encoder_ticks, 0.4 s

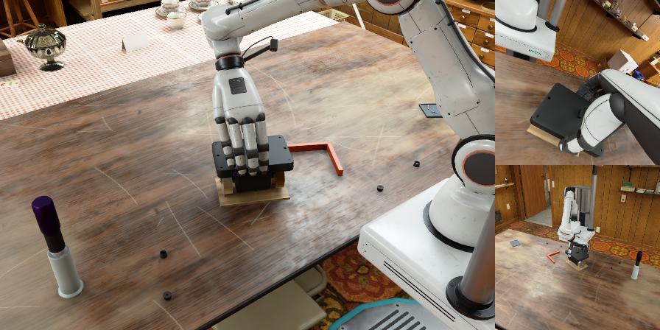R joints -21 34 85 -118 -115 79, 478 241 116, -8 -5 -100, -91 41 5, 113, tips 22 -1 177, 30 132 178, 6 133 178, -18 133 173, -39 131 154. Torso joints 428. Camera -271 785 766, 66 -46 -60, -58 -82 0
1808,2431,3017,708,738,2949,113,22,-1,177,30,132,178,6,133,178,-18,133,173,-39,131,154,428

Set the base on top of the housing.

1808,2431,3017,708,737,2949,119,22,-3,176,30,136,178,6,137,178,-18,137,173,-39,134,153,428
